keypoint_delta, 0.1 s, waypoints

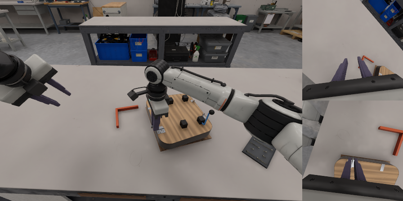R 18 456 360, 0 100 0, -26 0 97, 12. L -322 304 367, -3 85 53, 61 -41 68, 40. Base. Camera 559, 0 66 76, 100 0 0

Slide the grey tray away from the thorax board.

R500496500499500499499500499 L500501500498501496504497503 B500500500
